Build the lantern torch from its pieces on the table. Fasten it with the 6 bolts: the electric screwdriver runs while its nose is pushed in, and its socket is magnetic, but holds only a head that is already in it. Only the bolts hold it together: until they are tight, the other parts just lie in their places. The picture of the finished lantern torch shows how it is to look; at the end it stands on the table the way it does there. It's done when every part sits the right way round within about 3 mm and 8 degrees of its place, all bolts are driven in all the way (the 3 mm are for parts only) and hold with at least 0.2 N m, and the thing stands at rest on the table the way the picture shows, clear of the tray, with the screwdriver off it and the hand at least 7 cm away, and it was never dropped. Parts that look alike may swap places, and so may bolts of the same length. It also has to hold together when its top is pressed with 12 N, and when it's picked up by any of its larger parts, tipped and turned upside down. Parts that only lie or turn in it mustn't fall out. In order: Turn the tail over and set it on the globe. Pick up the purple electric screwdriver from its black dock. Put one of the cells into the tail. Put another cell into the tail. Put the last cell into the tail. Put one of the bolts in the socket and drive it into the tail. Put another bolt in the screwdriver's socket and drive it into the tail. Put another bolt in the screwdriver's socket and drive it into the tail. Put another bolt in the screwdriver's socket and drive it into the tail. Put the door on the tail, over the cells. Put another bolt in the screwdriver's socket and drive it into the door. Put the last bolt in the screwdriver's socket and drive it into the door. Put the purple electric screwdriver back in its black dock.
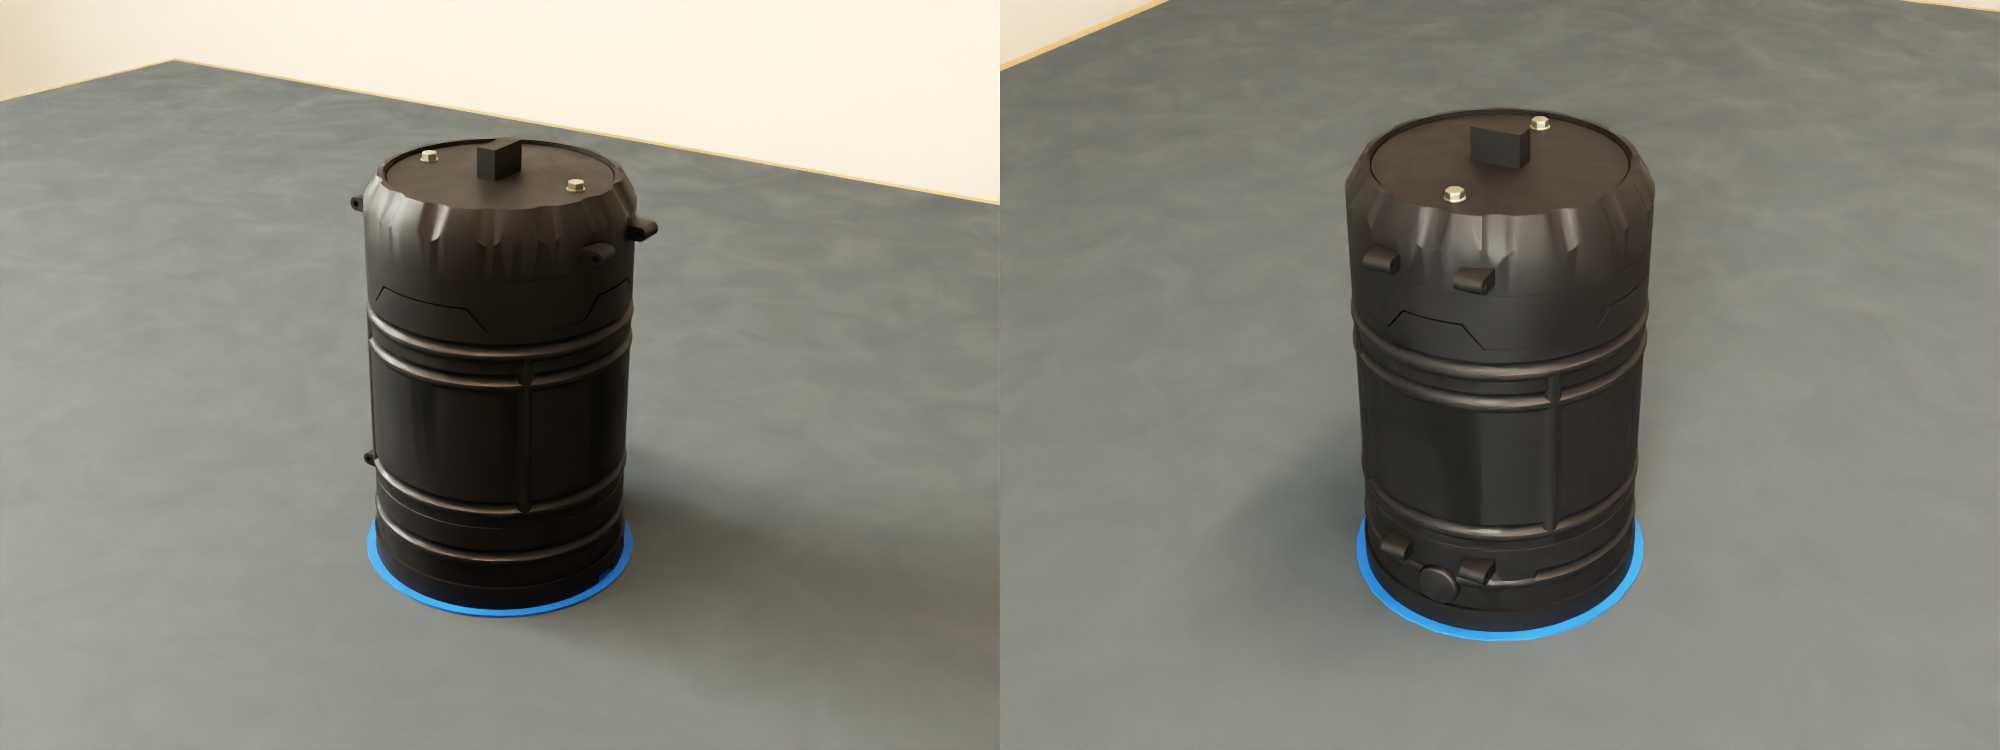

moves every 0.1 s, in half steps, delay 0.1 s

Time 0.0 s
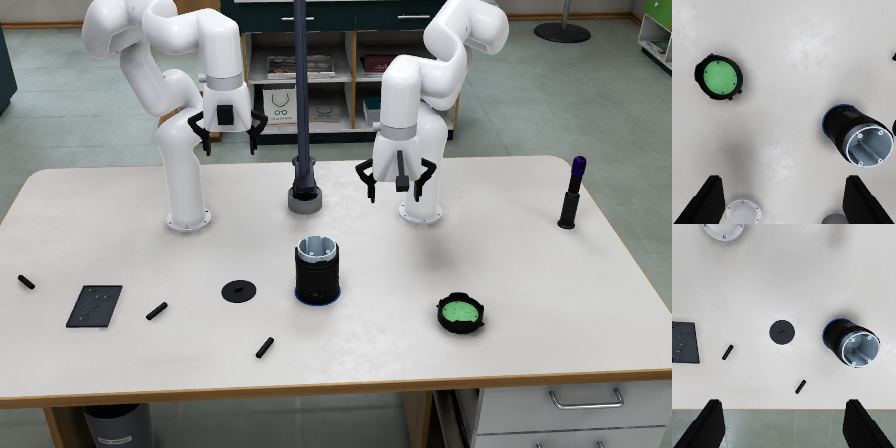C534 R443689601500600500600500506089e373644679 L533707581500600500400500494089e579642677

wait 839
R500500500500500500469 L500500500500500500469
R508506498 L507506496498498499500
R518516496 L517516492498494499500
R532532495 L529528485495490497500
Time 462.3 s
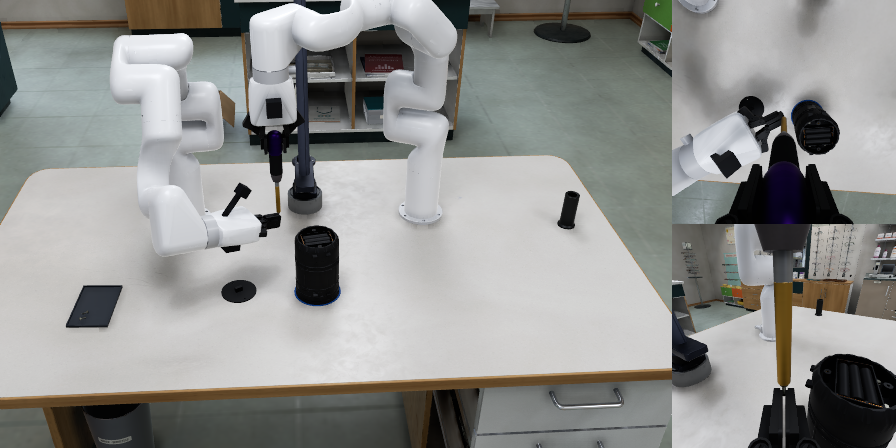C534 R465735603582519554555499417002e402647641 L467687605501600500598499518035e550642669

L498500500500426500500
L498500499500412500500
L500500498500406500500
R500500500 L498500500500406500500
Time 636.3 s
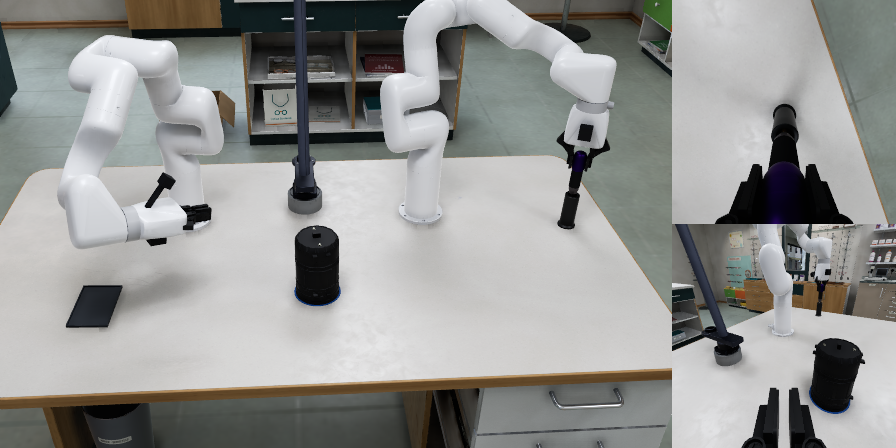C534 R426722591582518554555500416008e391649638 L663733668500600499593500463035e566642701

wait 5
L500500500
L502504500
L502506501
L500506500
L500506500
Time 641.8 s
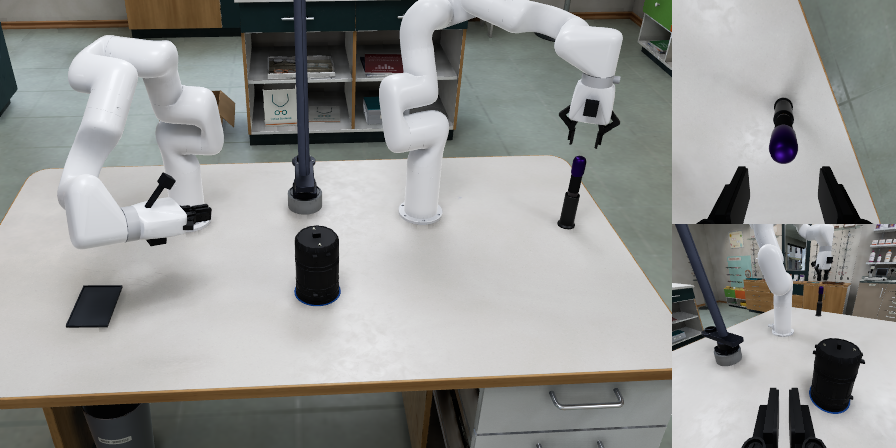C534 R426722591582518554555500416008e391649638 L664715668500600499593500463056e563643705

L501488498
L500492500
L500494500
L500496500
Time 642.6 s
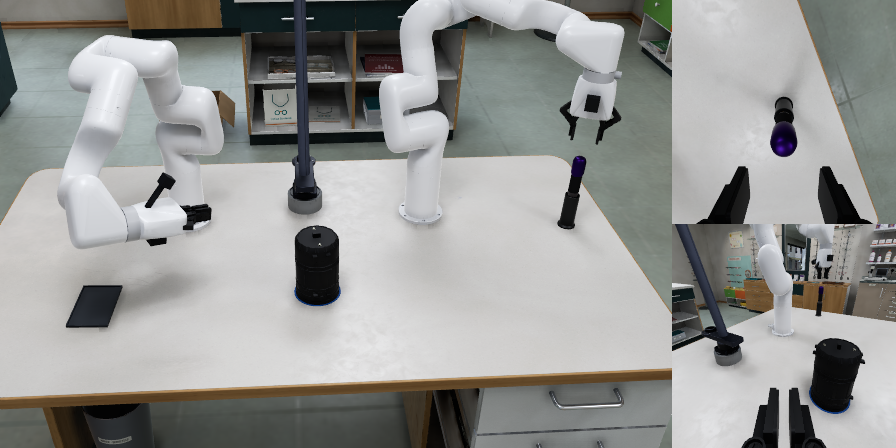C534 R426722591582518554555500416008e391649638 L664712668500600499593500463056e563643705

hold
hold
hold
hold
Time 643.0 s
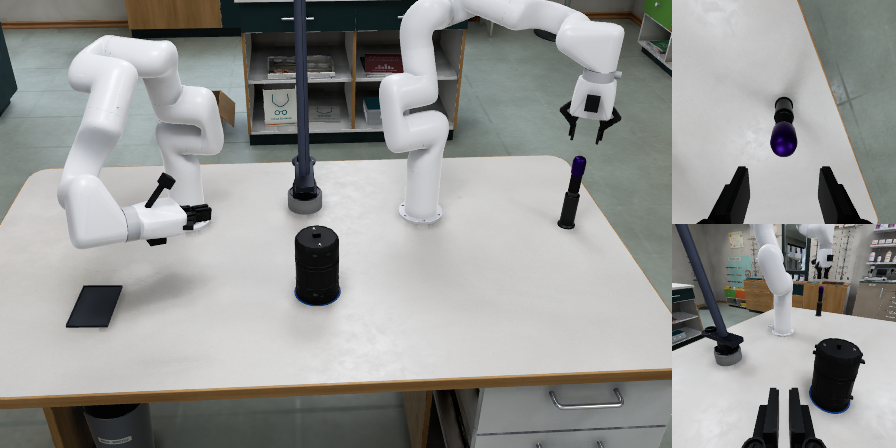C534 R426722591582518554555500416008e391649638 L664712668500600499593500463056e563643705

done
